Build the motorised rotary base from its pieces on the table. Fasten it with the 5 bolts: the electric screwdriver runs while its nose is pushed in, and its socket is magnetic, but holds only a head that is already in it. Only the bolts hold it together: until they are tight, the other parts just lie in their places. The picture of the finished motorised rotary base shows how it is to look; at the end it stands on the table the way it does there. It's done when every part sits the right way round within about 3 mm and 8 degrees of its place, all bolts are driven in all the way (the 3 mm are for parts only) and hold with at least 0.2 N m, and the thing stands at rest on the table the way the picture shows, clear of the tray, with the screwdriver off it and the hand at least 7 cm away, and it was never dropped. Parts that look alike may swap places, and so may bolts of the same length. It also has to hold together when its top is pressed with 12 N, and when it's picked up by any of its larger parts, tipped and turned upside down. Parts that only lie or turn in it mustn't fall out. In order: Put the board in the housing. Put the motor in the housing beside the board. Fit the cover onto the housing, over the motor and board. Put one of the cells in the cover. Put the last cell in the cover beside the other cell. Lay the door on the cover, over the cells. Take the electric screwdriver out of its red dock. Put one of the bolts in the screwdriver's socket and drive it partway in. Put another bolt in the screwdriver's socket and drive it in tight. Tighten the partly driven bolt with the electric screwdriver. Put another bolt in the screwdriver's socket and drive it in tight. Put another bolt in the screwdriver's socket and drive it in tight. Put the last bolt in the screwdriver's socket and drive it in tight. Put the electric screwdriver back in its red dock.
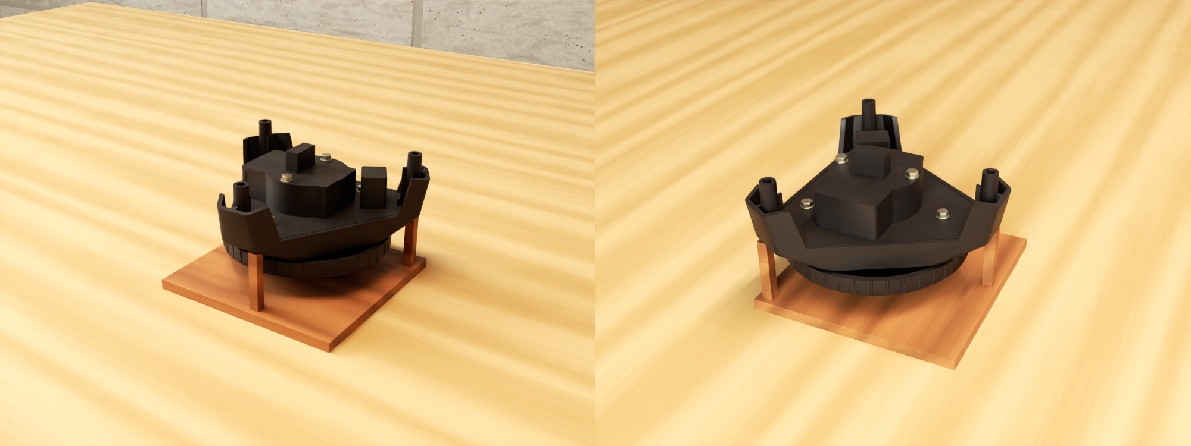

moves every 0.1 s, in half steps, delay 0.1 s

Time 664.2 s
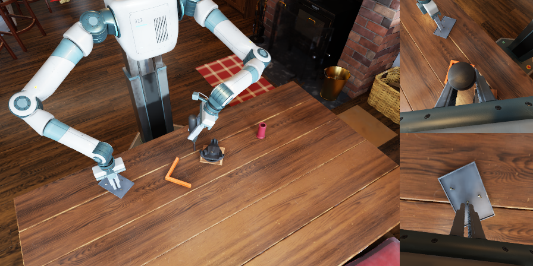C548 R395801430499600501590500544008e327692458 L484744463450587500500500600037e561697536

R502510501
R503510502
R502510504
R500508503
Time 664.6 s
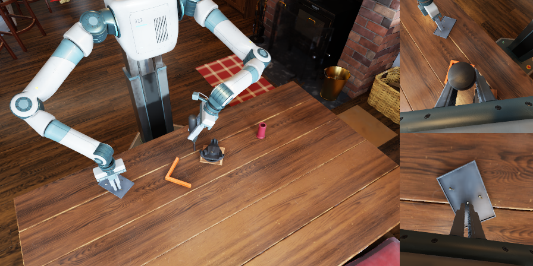C548 R396803430499600501590500544008e327693458 L484744463450587500500500600037e561697536

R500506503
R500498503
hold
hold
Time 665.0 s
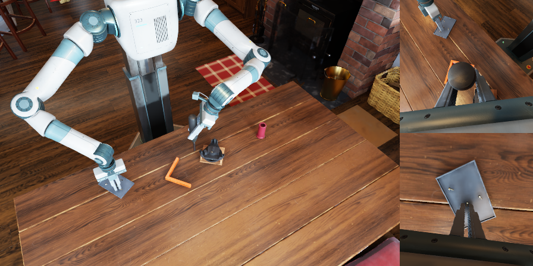C548 R396803430499600500590500544008e328693458 L484744463450587500500500600037e561697536

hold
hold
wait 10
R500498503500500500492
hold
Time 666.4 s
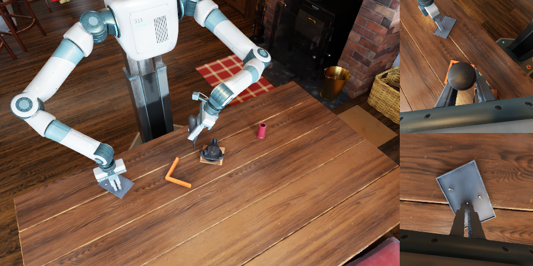C548 R396803430499600500590500544008e327693458 L484744463450587500500500600037e561697536

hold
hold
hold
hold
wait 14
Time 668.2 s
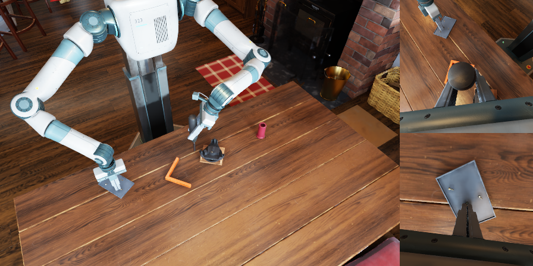C548 R396803430499600501590500544002e327693458 L484744463450587500500500600037e561697536

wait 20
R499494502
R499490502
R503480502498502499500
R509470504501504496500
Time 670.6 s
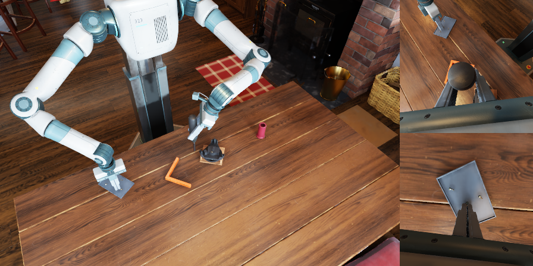C548 R395802430499600501590500544002e327693458 L484744463450587500500500600037e561697536

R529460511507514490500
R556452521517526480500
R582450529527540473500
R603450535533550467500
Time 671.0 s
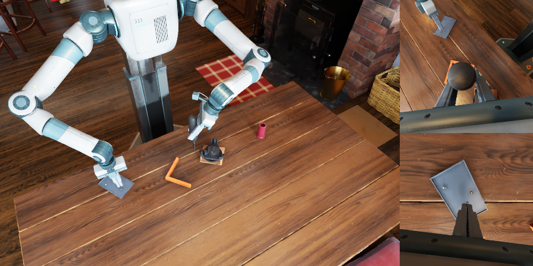C548 R401796432506600505593492535002e326691458 L484744463450587500500500600037e561697536

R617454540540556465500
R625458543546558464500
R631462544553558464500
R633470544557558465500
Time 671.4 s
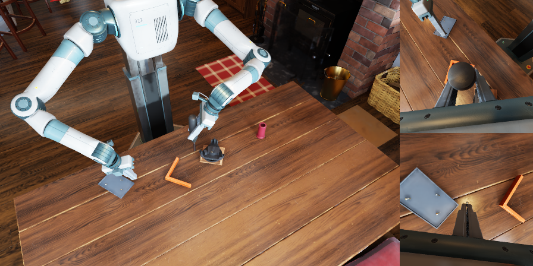C548 R420790438529593521595470502002e328693457 L484744463450587500500500600037e561697536

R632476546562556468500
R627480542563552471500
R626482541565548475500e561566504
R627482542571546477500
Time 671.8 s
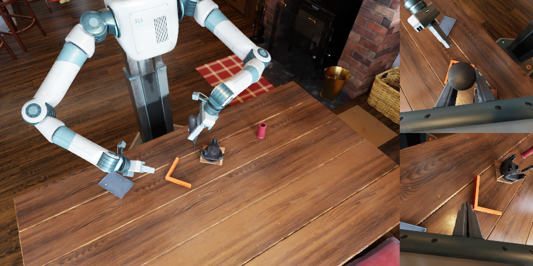C548 R441786445553576538584461461002e335701458 L484744463450587500500500600037e561697536

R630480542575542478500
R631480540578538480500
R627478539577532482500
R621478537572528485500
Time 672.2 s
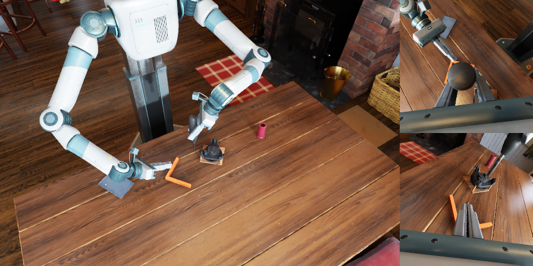C548 R462783451571549551567476430002e347714459 L484744463450587500500500600037e561697536

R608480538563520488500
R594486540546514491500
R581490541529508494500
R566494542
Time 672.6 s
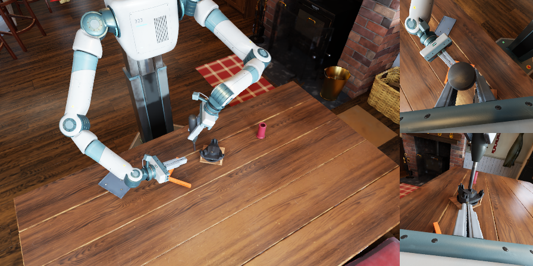C548 R479781457579526555558498418002e361725463 L485744463450587500500500600037e561697536

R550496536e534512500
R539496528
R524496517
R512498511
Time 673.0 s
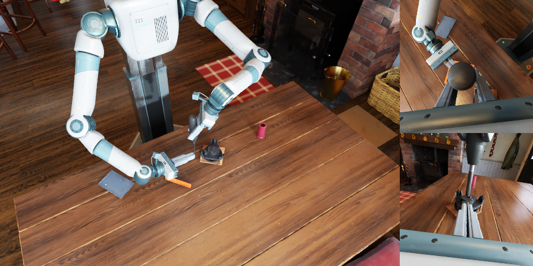C548 R487781462580523555557501418002e367728464 L485744463450587500500500600037e561697536

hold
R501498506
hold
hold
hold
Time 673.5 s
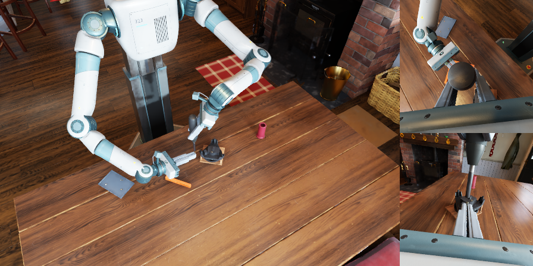C548 R488781463580524555557501418002e368728464 L485744463450587500500500600037e561697536

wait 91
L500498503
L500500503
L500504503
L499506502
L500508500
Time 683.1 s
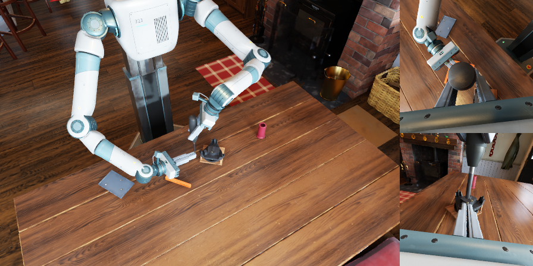C548 R488781463580524555557501418002e368728464 L485745463450587500500500600037e561697536

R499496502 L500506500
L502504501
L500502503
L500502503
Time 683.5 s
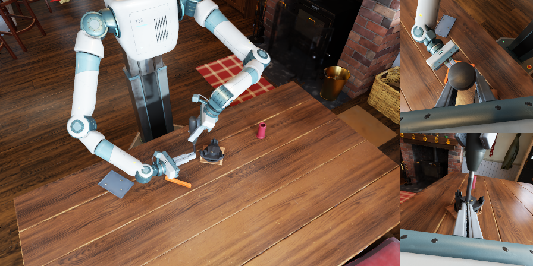C548 R488780463580524555557501418002e367728464 L485747463450587500501500600037e561698536

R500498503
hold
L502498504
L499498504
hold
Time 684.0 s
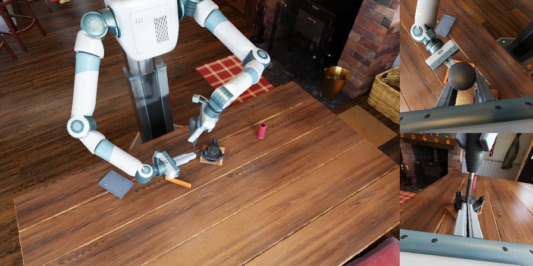C548 R488781463580524555557501418002e367728464 L485748463450587500500500600037e561698536

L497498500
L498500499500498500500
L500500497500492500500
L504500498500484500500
